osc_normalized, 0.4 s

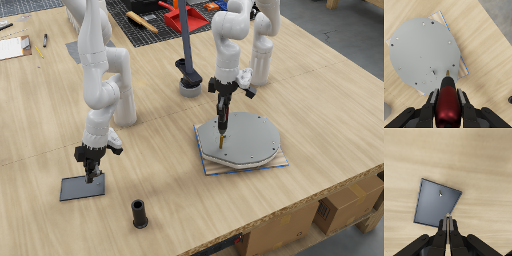R 372 -545 838, 4 -32 -95, 100 9 1, 2. L 421 -77 979, 0 0 -100, 73 -69 0, 34. Camera 1199 -571 1741, -67 32 -67, 44 90 0

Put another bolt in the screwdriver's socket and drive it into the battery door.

[0.043, 0.465, 0.078, 0.331, 0.012, -0.034, 1.00, 0.001, -0.001, -0.014, 0.000, 0.000, 0.000, 0.54]
